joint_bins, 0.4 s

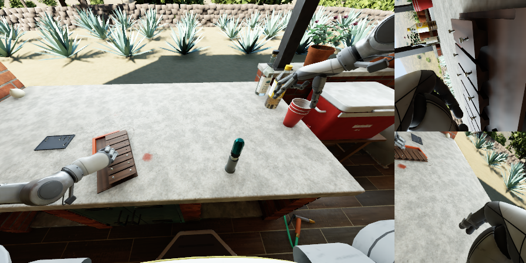R joints 122 101 -112 118 123 -51 -20, 539 -378 281, 0 0 -100, 64 77 0, 104, tips 9 -10 133, 26 112 135, 7 112 136, -11 43 71. L joints 64 97 -121 123 -71 -42 80, 497 393 50, 83 32 -45, -36 93 -1, 2, tips 17 -37 122, 19 -64 124, 7 -47 80, -11 -44 71. Torso joints 609. Base. Camera 134 -3 549, 69 -3 -72, -4 -100 0

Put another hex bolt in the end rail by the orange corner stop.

126 128 127 129 127 131 128 254 128 128 128 128 128 128 128 128 128 128 128 128 121 133 132 135 156 107 141 2 128 127 128 128 129 128 128 128 128 128 128 128 132 128 128 128
